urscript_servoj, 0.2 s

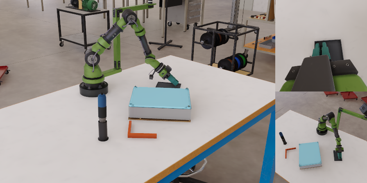R joints -52 39 14 120 -145 40 140, 280 422 21, 58 46 -67, 62 -78 0, 11. Camera 1523 -1155 803, -65 65 -39, 71 71 0
servoj([-0.9081, 0.6787, 0.2472, 2.0919, -2.5221, 0.7057, 2.4352])
rq_move(225)

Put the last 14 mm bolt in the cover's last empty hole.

servoj([-0.9070, 0.6783, 0.2494, 2.0934, -2.5222, 0.7077, 2.4342])
